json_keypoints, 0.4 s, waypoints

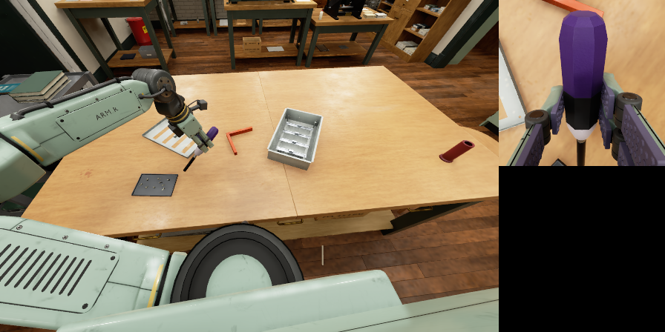R 667 95 890, 16 -24 -96, -83 -55 1, 30. Base. Head -8 54. Camera 229 -10 1326, 58 -8 -81, -14 -99 0
{"arm": {"points": [648.8, 124.4, 1005.3, 688.3, 109.1, 890.2, 646.7, 81.4, 890.5]}, "base": [0.0, 0.0, 0.000], "head": [-0.138, 0.942]}

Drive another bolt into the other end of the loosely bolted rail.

{"arm": {"points": [655.2, 165.7, 968.7, 671.9, 160.2, 849.6, 656.1, 147.9, 849.6]}, "base": [-0.1, -0.1, 0.000]}
